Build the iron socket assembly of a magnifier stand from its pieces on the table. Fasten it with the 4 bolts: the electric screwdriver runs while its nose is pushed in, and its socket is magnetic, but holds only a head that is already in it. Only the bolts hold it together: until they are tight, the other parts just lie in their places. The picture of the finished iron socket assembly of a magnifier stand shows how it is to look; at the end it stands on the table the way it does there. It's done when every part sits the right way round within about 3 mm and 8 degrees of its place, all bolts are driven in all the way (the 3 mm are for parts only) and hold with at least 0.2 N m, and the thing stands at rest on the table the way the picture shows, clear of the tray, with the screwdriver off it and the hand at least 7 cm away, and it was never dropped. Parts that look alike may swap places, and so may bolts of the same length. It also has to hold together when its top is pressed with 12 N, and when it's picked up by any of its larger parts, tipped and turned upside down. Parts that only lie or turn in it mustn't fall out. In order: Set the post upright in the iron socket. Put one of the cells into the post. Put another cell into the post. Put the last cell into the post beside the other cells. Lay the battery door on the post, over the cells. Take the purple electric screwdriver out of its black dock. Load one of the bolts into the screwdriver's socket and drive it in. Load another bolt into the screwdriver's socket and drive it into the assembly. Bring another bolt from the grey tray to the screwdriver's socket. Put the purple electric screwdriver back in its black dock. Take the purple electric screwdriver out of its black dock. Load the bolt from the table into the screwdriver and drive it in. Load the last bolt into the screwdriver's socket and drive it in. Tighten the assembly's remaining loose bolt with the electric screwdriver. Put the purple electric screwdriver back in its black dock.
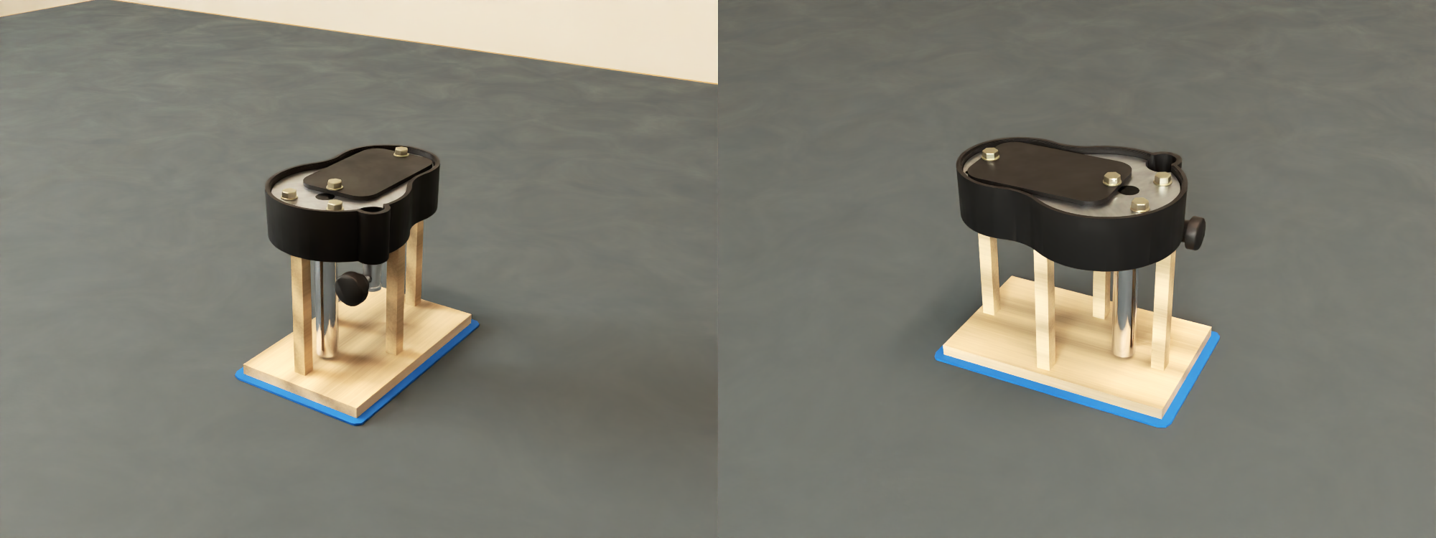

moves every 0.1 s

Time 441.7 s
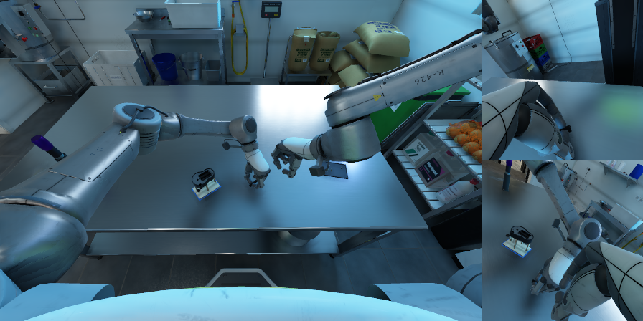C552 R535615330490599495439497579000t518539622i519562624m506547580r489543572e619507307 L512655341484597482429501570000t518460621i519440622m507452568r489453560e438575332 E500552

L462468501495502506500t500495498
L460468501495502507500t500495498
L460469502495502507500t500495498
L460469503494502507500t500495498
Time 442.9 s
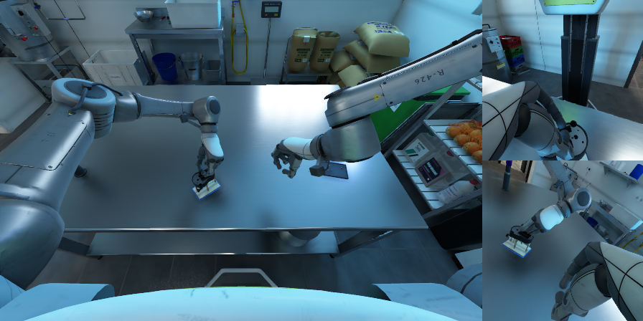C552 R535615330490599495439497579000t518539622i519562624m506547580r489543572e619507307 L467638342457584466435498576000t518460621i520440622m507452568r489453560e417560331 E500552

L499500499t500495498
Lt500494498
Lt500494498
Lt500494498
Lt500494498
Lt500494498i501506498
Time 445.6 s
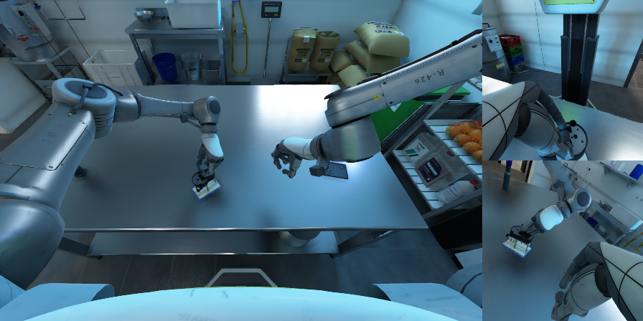C552 R535615330490599495439497579000t518539622i519562624m506547580r489543572e619507307 L466638343457584466436498576000t518460622i520441623m507452568r489453560e417560331 E500552

Lt500493497
Lt500493497
Lt500493497
Lt500493497
Lt501493497
Lt501493497
Lt501493497
Lt501493497
Lt501493497
Lt501493497
Lt501493498
Lt501493498
Lt501493497
Lt501493497
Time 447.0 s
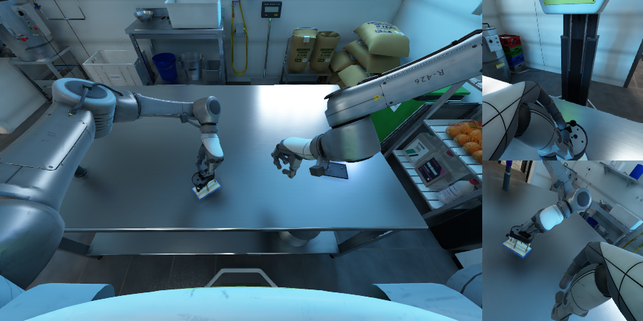C552 R535615330490599495439497579000t518539622i519562624m506547580r489543572e619507307 L466638343457584466436498576000t518460622i520441623m507452568r489453560e417560331 E500552

Lt501493497
Lt501493497
Lt501493497
Lt501493497
Lt501493497
Lt501493497
Lt501493497
Lt501493497
Lt501493497
Lt501493497
Lt501493497
Lt501493497
Lt501493497
Lt501493497
Lt501493497
Lt501493497
Lt501493497
Lt501493497
Lt501493497
Lt501493497
Lt501493497
Lt501493497
Lt501493497
Lt501493497
Lt501493497
Lt501493497
Lt501493497
Lt501493497
Lt501493497
Lt501493497
Lt501493497
Lt501493498
Lt501493498
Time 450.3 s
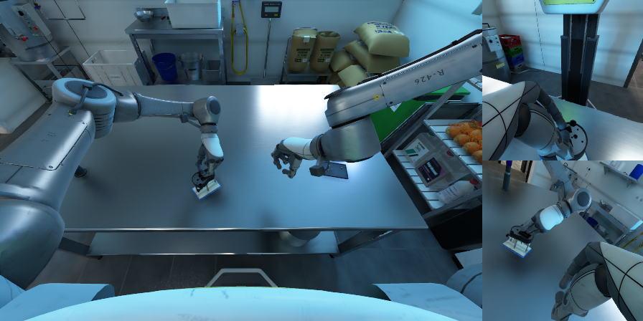C552 R535615330490599495439497579000t518539622i519562624m506547580r489543572e619507307 L466638343457584466436498576000t518460622i520441623m507452568r489453560e417560331 E500552

Lt501493497
Lt501493497
Lt501493497
Lt501493497
Lt501493497
Lt501493497
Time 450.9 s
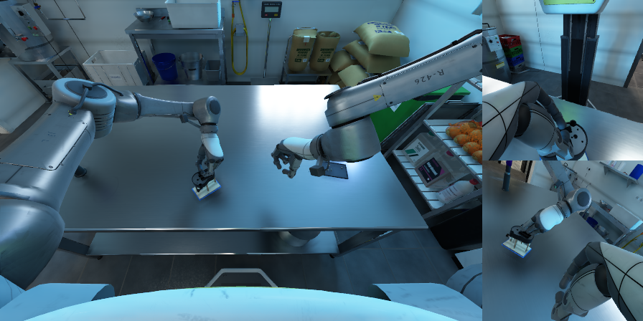C552 R535615330490599495439497579000t518539622i519562624m506547580r489543572e619507307 L466638343457584466436498576000t518460622i520441623m507452568r489453560e417560331 E500552

Lt501493497
Lt501493497
Lt501493497
Lt501493497
Lt501493497
Lt501493497
Lt501493497
Lt501493497
Lt501493497
Lt501493497
Lt501493497
Lt501493497
Lt501493497
Lt501493497
Lt501493497
Lt501493497
Lt501493497
Lt501493497
Lt501493497
Lt501493497
Lt501493497
Lt501493497
Lt501493497
Lt501493497
Lt501493497
Lt501493497
Lt501493497
Lt501493497
Lt501493497
Lt501493497
Lt501493497
Lt501493497
Lt501493497
Lt501493498
Lt501493498
Lt501493497
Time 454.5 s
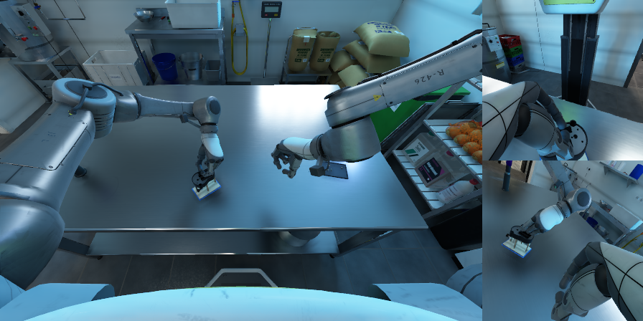C552 R535615330490599495439497579000t518539622i519562624m506547580r489543572e619507307 L466638343457584466436498576000t518460622i520441623m507452568r489453560e417560331 E500552

Lt501493497
Lt501493497
Lt501493497
Lt501493497
Lt501493497
Lt501493497
Lt501493497
Lt501493497
Lt501493497
Lt501493497
Lt501493497
Lt501493497
Lt501493497
Lt501493497
Lt501493497
Lt501493497
Lt501493497
Lt501493497
Lt501493497
Lt501493497
Lt501493497
Lt501493497
Lt501493497
Lt501493497
Lt501493497
Lt501493497
Lt501493497
Lt501493497
Lt501493497
Lt501493497
Lt501493497
Lt501493497
Lt501493497
Lt501493497
Lt501493497
Lt501493497
Lt501493497
Lt501493497
Lt501493497
Lt501493497
Lt501493497
Lt501493497
Lt501493497
Lt501493497
Lt501493497
Lt501493497
Lt501493497
Lt501493497
Lt501493497
Lt501493497
Lt501493497
Lt501493497
Lt501493497
Lt501493497
Lt501493497
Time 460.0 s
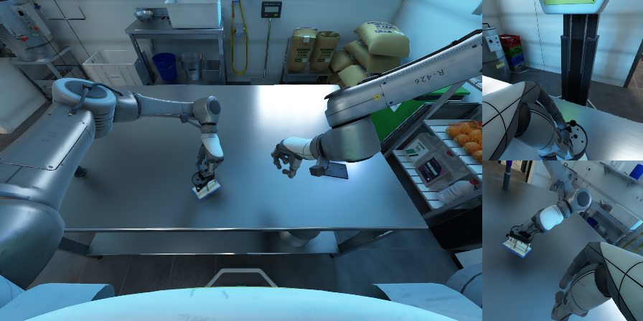C552 R535615330490599495439497579000t518539622i519562624m506547580r489543572e619507307 L466638343457584466436498576000t518460622i520441623m507452568r489453560e417560331 E500552

L500500499498499500500t501493497
L500501499496499500500t501493497
L499502499493498499500t501493497
L499504500490497499500t501493497
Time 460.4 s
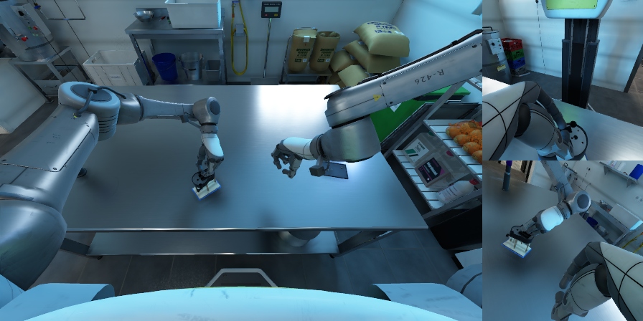C552 R535615330490599495439497579000t518539622i519562624m506547580r489543572e619507307 L466639343458582460434503575000t518460622i520441623m507452568r489453560e418563331 E500552

L499504500489497499500t501493497
L499504499489497499500t501493497
L499505499490497499500t501493497
L499505499491498499500t501493497
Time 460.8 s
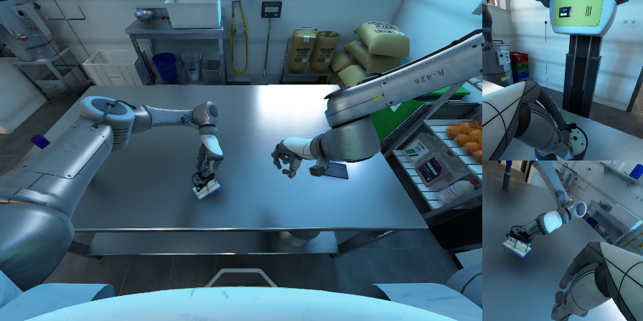C552 R535615330490599495439497579000t518539622i519562624m506547580r489543572e619507307 L466641342462575445431516570000t518460622i520441623m507452568r489453560e423572331 E500552

L499504499493499499500t501493497
L499504498496499500500t501493497
L499504498t501493497
L499503498500500500500t501493497
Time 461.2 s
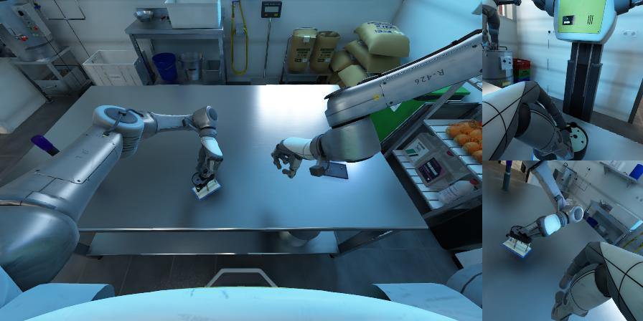C552 R535615330490599495439497579000t518539622i519562624m506547580r489543572e619507307 L466643342464571439430522568000t518460622i520441623m507452568r489453560e426576330 E500552

L499501499t501493497
L499500500t501493498
L498501500t501493498
L498501500t501493498
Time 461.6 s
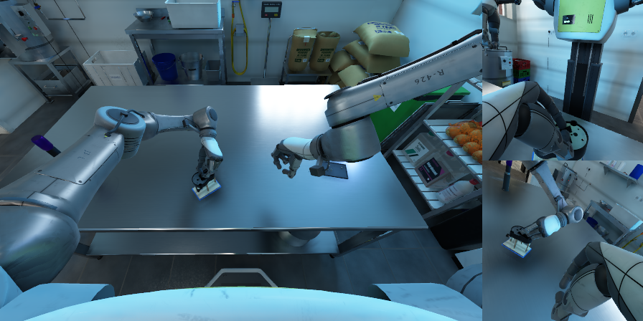C552 R535615330490599495439497579000t518539622i519562624m506547580r489543572e619507307 L466643343464571440430522568000t518459622i519440623m507452568r489453560e427577330 E500552

hold
L498501499t500494497
L499501498t500495497
L500501497t500495497
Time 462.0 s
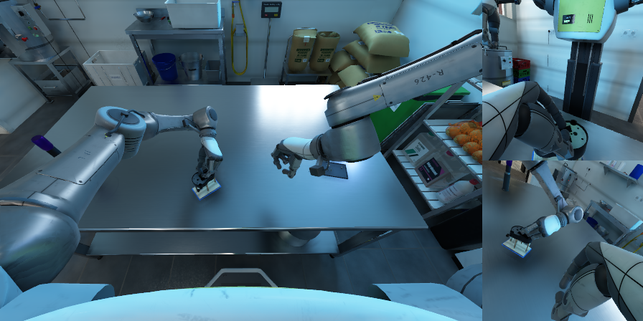C552 R535615330490599495439497579000t518539622i519562624m506547580r489543572e619507307 L466643343464571440430522568000t518459622i519440623m507452568r489453560e427577330 E500552

L500501496t500494498
L501501496t500494498i501507497
Lt500494498
Lt500493497
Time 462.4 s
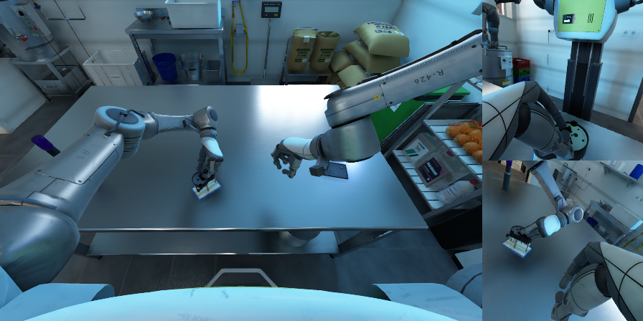C552 R535615330490599495439497579000t518539622i519562624m506547580r489543572e619507307 L466643342464571440430521568000t518460622i519441623m507452568r489453560e427577330 E500552

L499502498t500493497
L498502500t500493498
L498502500t500494498
Lt500494498
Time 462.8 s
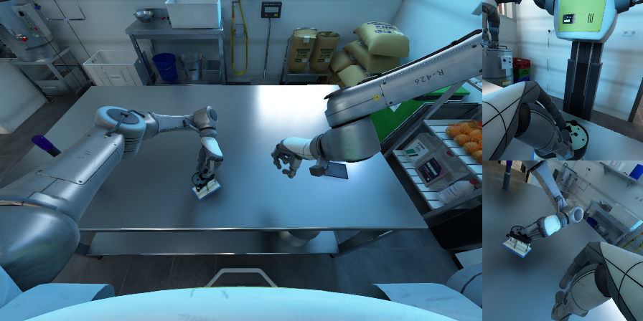C552 R535615330490599495439497579000t518539622i519562624m506547580r489543572e619507308 L466643343464571440430521568000t518459622i519440623m507452568r489453560e427577330 E500552

L499503498t500494497
L500503498t500494497
Lt500494497
L500504498t500494498
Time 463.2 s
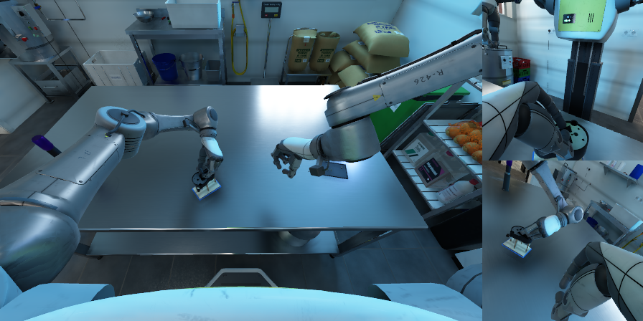C552 R535615330490599495439497579000t518539622i519562624m506547580r489543572e619507308 L466643343464571440429521568000t518459622i519440623m507452568r489453560e427577331 E500552

L500504499t500494498
Lt500494498
L501505499t500495497
L502505500t500495497
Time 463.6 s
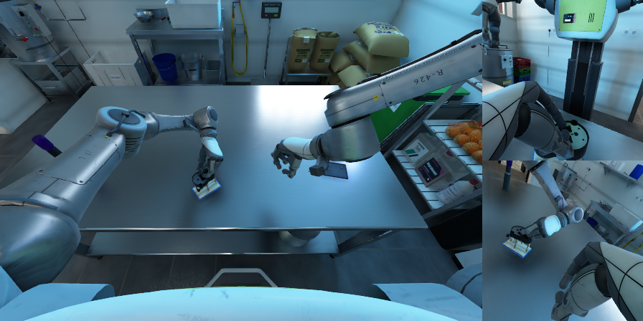C552 R535615331490599496439497579000t518539622i519562624m506547580r489543572e619507308 L466643343464571440429521568000t518458622i519440623m507452568r489453560e428577331 E500552

Lt500495498i501507497
hold
Lt500495498
Lt500495498
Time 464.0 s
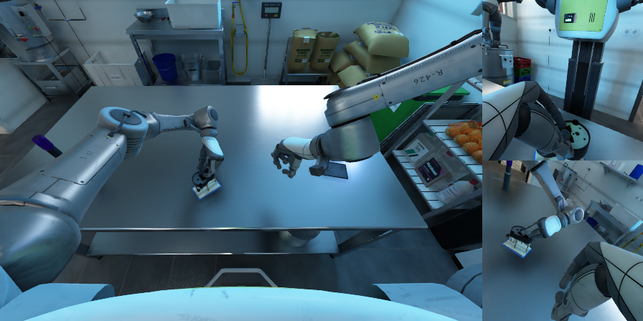C552 R535615331490599495439497579000t518539622i519562624m506547580r489543572e619507308 L467643344464571440429521567000t518458622i519440623m507452568r489453560e428577331 E500552

Lt500495498
Lt500495498
Lt500495498
Lt500495498
Lt500495498
Lt500495498
Lt500495498
Lt500495498
Lt500495498
Lt500495498
Lt500495498
Lt500495498
Lt500495498
Lt500495498
Lt500495498
Lt500495498
Lt500495498
Lt500495498
Lt500495498
Lt500495498
Lt500495498
Lt500495498
Lt500495498
Lt500495498
Lt500495498
Lt500495498
Lt500495498
Lt500495498
Lt500495498
Lt500495498
Lt500495498
Lt500495498
Lt500495498
Lt500495498
Lt500495498
Lt500495498
Lt500495498
Lt500495498
Lt500495498
Lt500495498
Lt500495498
Lt500495498
Lt500495498
Lt500495498
Lt500495498
Lt500495498
Lt500495498
Lt500495498
Lt500495498
Lt500495498
Lt500495498
Lt500495498
Lt500495498
Lt500495498
Lt500495498
Lt500495498
Lt500495498
Lt500495498
Lt500495498
Lt500495498
Lt500495498
Lt500495498
Lt500495498
Lt500495498
Lt500495498
Lt500495498
Lt500495498
Lt500495498
Lt500495498
Lt500495498
Lt500495498
Lt500495498
Lt500495498
Lt500495498
Lt500495498
Lt500495498
Lt500495498
Lt500495498
Lt500495498
Lt500495498
Lt500495498
Lt500495498
Lt500495498
Lt500495498
Lt500495498
Lt500495498
Lt500495498
Lt500495498
Lt500495498
Lt500495498
Lt500495498
Lt500495498
Lt500495498
Lt500495498
Lt500495498
Lt500495498
Lt500495498
Lt500495498
Lt500495498
Lt500495498
Lt500495498
Lt500495498
Lt500495498
Lt500495498
Lt500495498
Lt500495498
Lt500495498
Lt500495498
Lt500495498
Lt500495498
Lt500495498
Lt500495498
Lt500495498
Lt500495498
Lt500495498
Lt500495498
Lt500495498
Lt500495498
Lt500495498
Lt500495498
Lt500495498
Lt500495498
Lt500495498
Lt500495498
Lt500495498
Lt500495498
Lt500495498
Lt500495498
Lt500495498
Lt500495498
Lt500495498
Lt500495498
Lt500495498
Lt500495498
Lt500495498
Lt500495498
Lt500495498
Lt500495498
Lt500495498
Lt500495498
Lt500495498
Lt500495498
Lt500495498
Lt500495498
Lt500495498
Lt500495498
Lt500495498
Lt500495498
Lt500495498
Lt500495498
Lt500495498
Lt500495498
Lt500495498
Lt500495498
Lt500495498
Lt500495498
Lt500495498
Lt500495498
Lt500495498
Lt500495498
Lt500495498
Lt500495498
Lt500495498
Lt500495498
Lt500495498
Lt500495498
Lt500495498
L500504498t500495498
L500502498500500500500t500495498
L500501498t500495498
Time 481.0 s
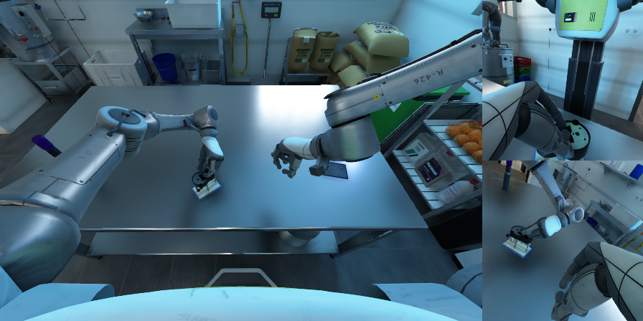C552 R535615330490599495439497579000t518539622i519562624m506547580r489543572e619507308 L467643343463572441429520568000t518459622i519440623m507452568r489453560e428577331 E500552

L499499498t500494498
L499499498499501500500t500494498
L499499499499501503500t500494497
L499500499499501504500t500494497i501506497
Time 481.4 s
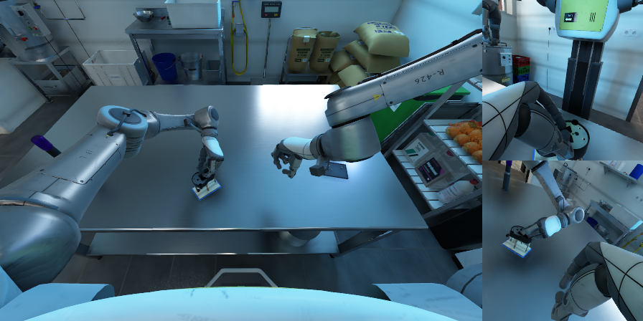C552 R535615330490599495439497579000t518539622i519562624m506547580r489543572e619507307 L466643343461570440429518568000t518459622i519440623m507452568r489453560e428577330 E500552

L500500499499501504500t500494497
L501499498499501504500t500494497
L501499497t501493497
L501500497500500502500t501493497
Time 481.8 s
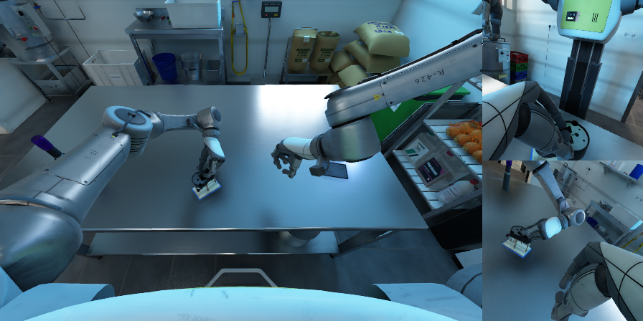C552 R535615330490599495439497579000t518539622i519562624m506547580r489543572e619507307 L467643343457567440429516569000t518459622i519440623m507452568r489453560e431577331 E500552

L500500497500500503500
L500500498499501503500
L500499500499501502500i501505498
L499499500500501502500t501493497
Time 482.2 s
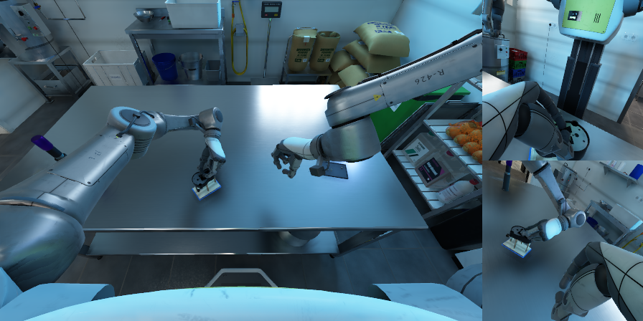C552 R535615330490599495439497579000t518539622i519562624m506547580r489543572e619507307 L467643343454565439429514569000t518459622i519440623m507452568r489453560e433578331 E500552

L499500499500500502500t501493497
L500500498500500502500
L500500498
hold
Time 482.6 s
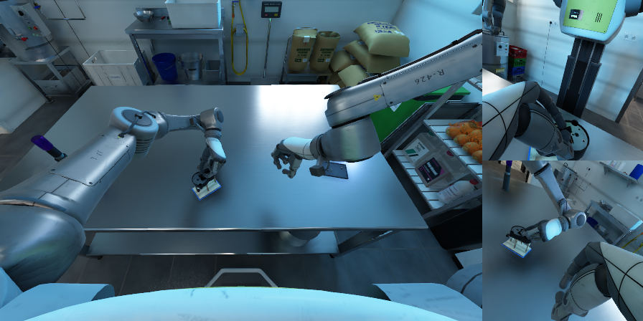C552 R535615330490599495439497579000t518539622i519562624m506547580r489543572e619507307 L467643343452564439429512569000t518459622i519440623m507452568r489453560e434578331 E500552

L500500499t501493497
Lt501493497
Lt500494498i501506497
L500499498t500495498
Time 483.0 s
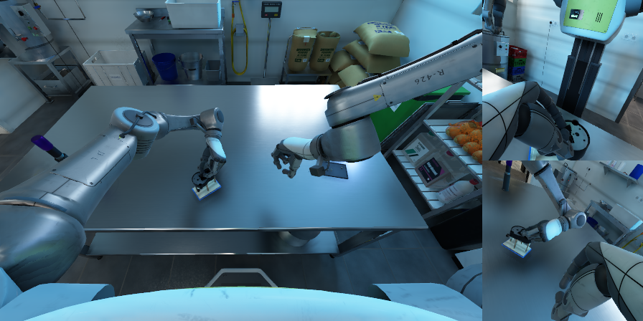C552 R535615330490599495439497579000t518539622i519562624m506547580r489543572e619507307 L467644343452564440429512569000t518458621i519441623m507452568r489453560e435578331 E500552

Lt500495498
Lt500494498
Lt500494498
Lt500494498
Lt500495498
Lt500495498
Lt500495498
Lt500495498
Lt500495498
Lt500495498
Lt500495498
Lt500495498
Lt500495498
Lt500495498
Lt500494498
Lt500494498
Lt500495498
Lt500495498
Lt500495498
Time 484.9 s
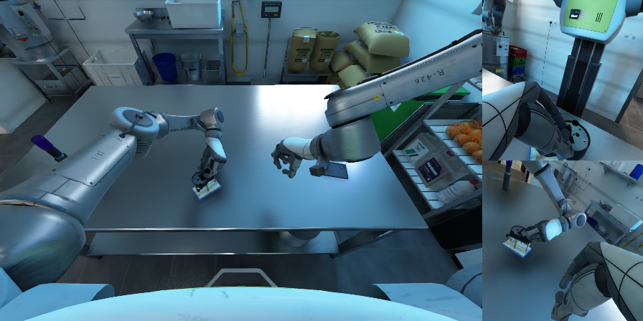C552 R535615330490599495439497579000t518539622i519562624m506547580r489543572e619507307 L467644343452564440429512569000t518458622i519441623m507452568r489453560e434578331 E500552

Lt500495498
Lt500495498
Lt500495498
Lt500495498
Lt500495498
Lt500495498
Lt500495498
Lt500495498
Lt500495498
Lt500495498
Lt500495498
Lt500495498
Lt500495498
Lt500495498
Lt500494498
Lt500494498
Lt500495498
Lt500495498
Lt500495498
Lt500495498
Lt500495498
Lt500495498
Lt500495498
Lt500495498
Lt500494498
Lt500494498
Lt500495498
Lt500495498
Lt500495498
Lt500495498
Lt500495498
Lt500495498
Lt500494498
Lt500494498
Lt500495498
Lt500495498
Lt500495498
Lt500495498
Lt500494498
Lt500494498
Lt500495498
Lt500495498
Lt500495498
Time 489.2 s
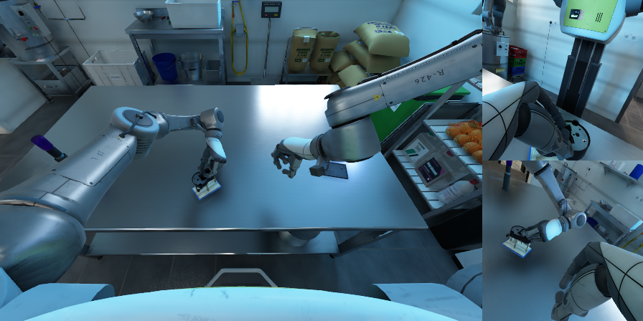C552 R535615330490599495439497579000t518539622i519562624m506547580r489543572e619507307 L467644343452564440429512569000t518458622i519441623m507452568r489453560e434578331 E500552

Lt500495498i501506498
Lt500494498
Lt500494498
Lt500494497
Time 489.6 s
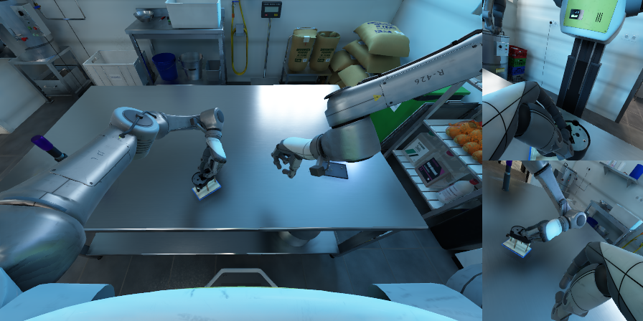C552 R535615330490599495439497579000t518539622i519562624m506547580r489543572e619507307 L467644343452564440429512569000t518458622i519441623m507452568r489453560e434578331 E500552

Lt500494497
Lt500494497
Lt500494497
Lt500494497
Lt500494497
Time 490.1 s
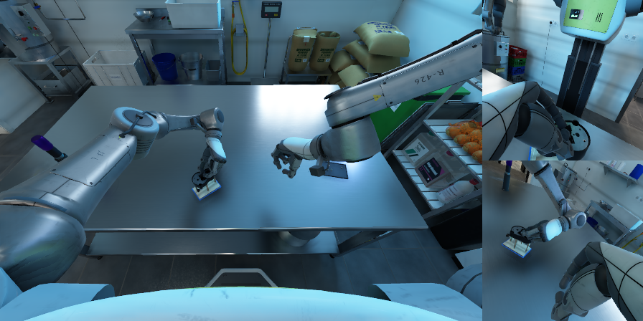C552 R535615330490599495439497579000t518539622i519562624m506547580r489543572e619507307 L467644343452564440429512569000t518458622i519442623m507452568r489453560e434578331 E500552

Lt500494497
Lt500494498
Lt500494498
Lt500494497
Lt500494497
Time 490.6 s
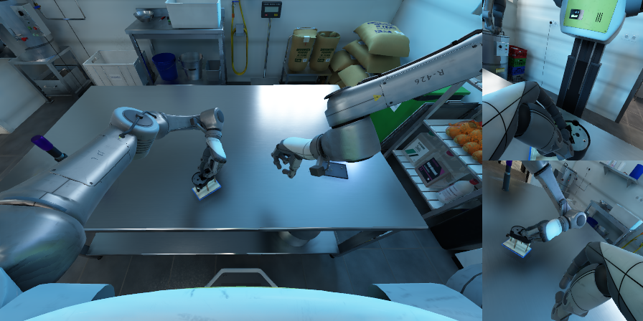C552 R535615330490599495439497579000t518539622i519562624m506547580r489543572e619507307 L467644343452564440429512569000t518458622i519442623m507452568r489453560e434578331 E500552

Lt500494497
Lt500494498
Lt500494498
Lt500494498
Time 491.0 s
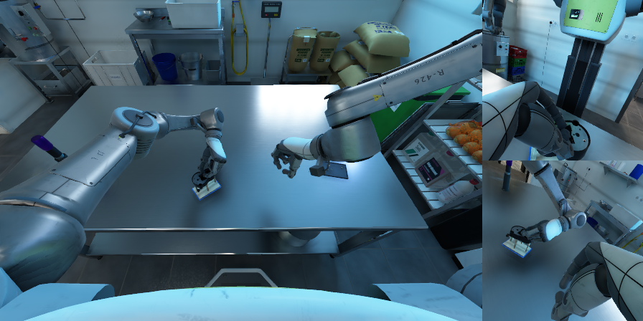C552 R535615330490599495439497579000t518539622i519562624m506547580r489543572e619507307 L467644343452564440429512569000t518458622i519442623m507452568r489453560e434578331 E500552

Lt500494497
Lt500494497
Lt500494497
Lt500494498
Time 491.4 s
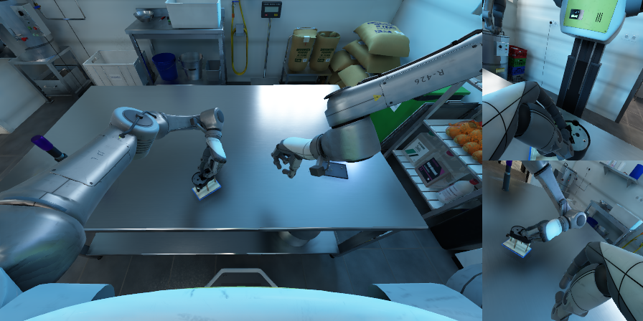C552 R535615330490599495439497579000t518539622i519562624m506547580r489543572e619507307 L467644343452564440429512569000t518458622i519442623m507452568r489453560e434578331 E500552

Lt500494498
Lt500494498
Lt500494497
Lt500494497
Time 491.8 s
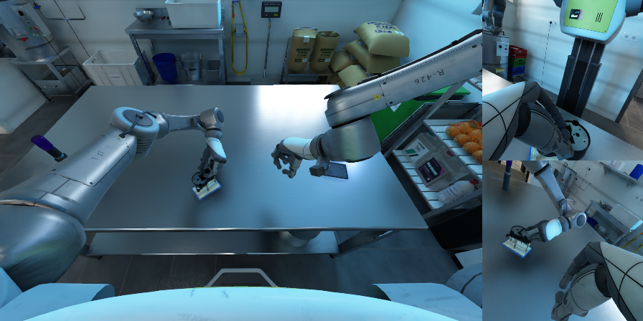C552 R535615330490599495439497579000t518539622i519562624m506547580r489543572e619507307 L467644343452564440429512569000t518458622i519442623m507452568r489453560e434578331 E500552

Lt500494497
Lt500494498
Lt500494498
Lt500494498
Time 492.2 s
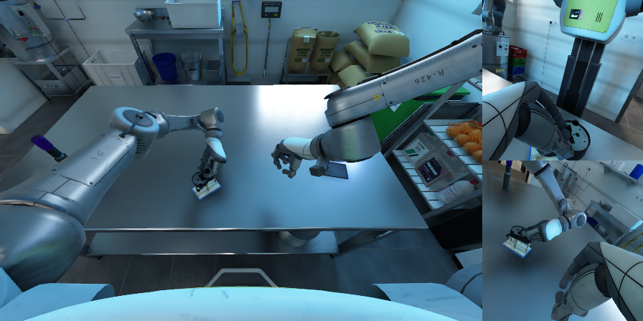C552 R535615330490599495439497579000t518539622i519562624m506547580r489543572e619507307 L467644343452564440429512569000t518458622i519442623m507452568r489453560e434578331 E500552

Lt500494497
Lt500494497
Lt500494497
Lt500494498
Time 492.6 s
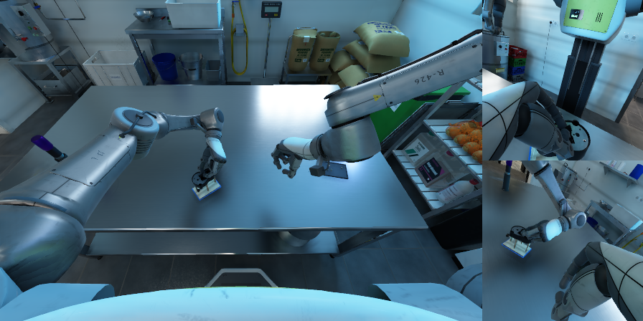C552 R535615330490599495439497579000t518539622i519562624m506547580r489543572e619507307 L467644343452564440429512569000t518458622i519442623m507452568r489453560e434578331 E500552

Lt500494498
Lt500494498
Lt500494497
Lt500494497
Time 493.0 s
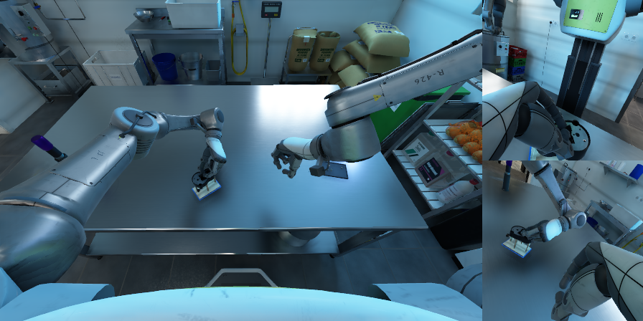C552 R535615330490599495439497579000t518539622i519562624m506547580r489543572e619507307 L467644343452564440429512569000t518458622i519442623m507452568r489453560e434578331 E500552

Lt500494497
Lt500494498
Lt500494498
Lt500494498
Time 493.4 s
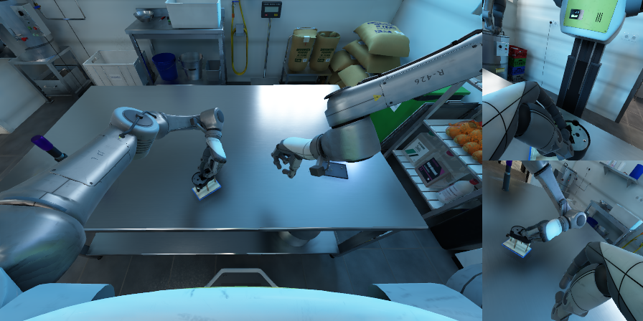C552 R535615330490599495439497579000t518539622i519562624m506547580r489543572e619507307 L467644343452564440429512569000t518458622i519442623m507452568r489453560e434578331 E500552

Lt500494497
Lt500494497
Lt500494497
Lt500494498
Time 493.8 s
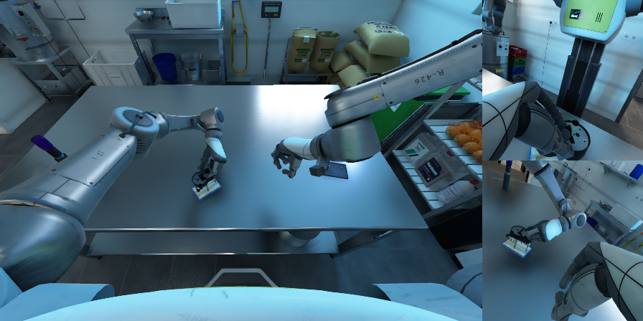C552 R535615330490599495439497579000t518539622i519562624m506547580r489543572e619507307 L467644343452564440429512569000t518458622i519442623m507452568r489453560e434578331 E500552

Lt500494498
Lt500494498
Lt500494497
Lt500494497
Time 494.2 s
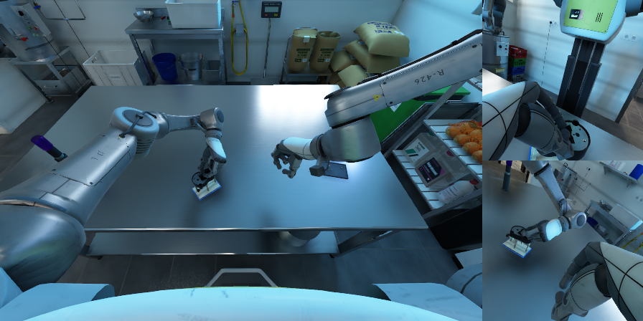C552 R535615330490599495439497579000t518539622i519562624m506547580r489543572e619507307 L467644343452564440429512569000t518458622i519442623m507452568r489453560e434578331 E500552

Lt500494497
Lt500494498
Lt500494498
Lt500494498
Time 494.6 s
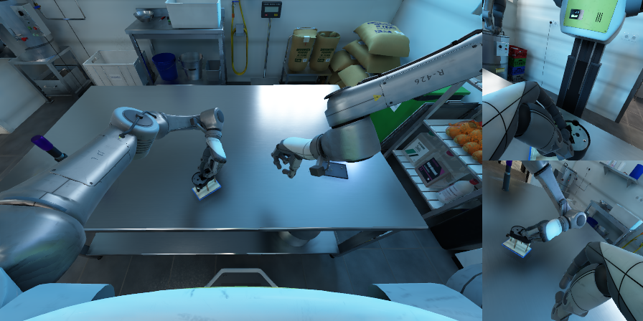C552 R535615330490599495439497579000t518539622i519562624m506547580r489543572e619507307 L467644343452564440429512569000t518458622i519442623m507452568r489453560e434578331 E500552

Lt500494497
Lt500494497
Lt500494498
Lt500494498
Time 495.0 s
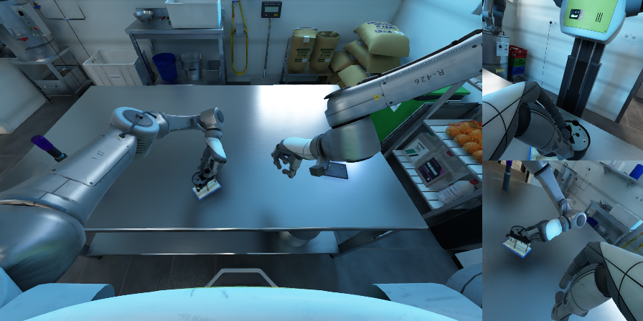C552 R535615330490599495439497579000t518539622i519562624m506547580r489543572e619507307 L467644343452564440429512569000t518458622i519442623m507452568r489453560e434578331 E500552

Lt500494498
Lt500494497
Lt500494497
Lt500494498
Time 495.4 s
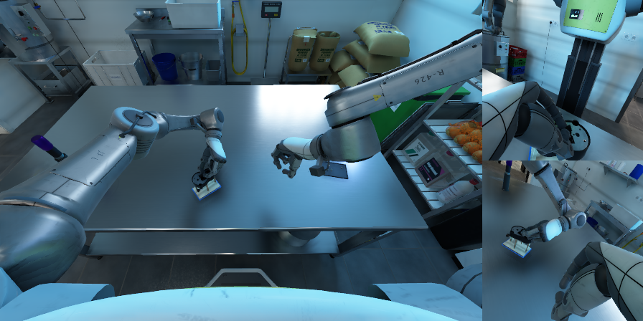C552 R535615330490599495439497579000t518539622i519562624m506547580r489543572e619507307 L467644343452564440429512569000t518458622i519442623m507452568r489453560e434578331 E500552

Lt500494498
Lt500494498
Lt500494497
Lt500494497
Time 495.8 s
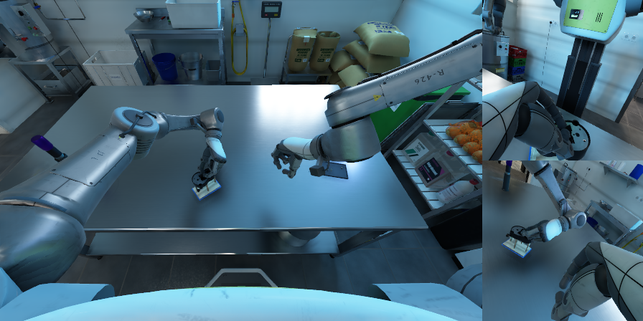C552 R535615330490599495439497579000t518539622i519562624m506547580r489543572e619507307 L467644343452564440429512569000t518458622i519441624m507452568r489453560e434578331 E500552

Lt500494498
Lt500494498
Lt500494498
Lt500494497
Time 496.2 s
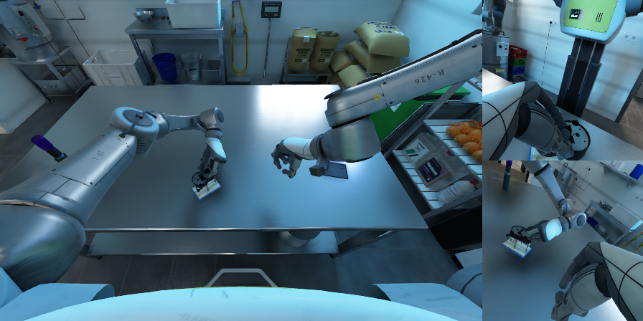C552 R535615330490599495439497579000t518539622i519562624m506547580r489543572e619507307 L467644343452564440429512569000t518458622i519441624m507452568r489453560e434578331 E500552

Lt500494497
Lt500494498
Lt500494498
Lt500494498
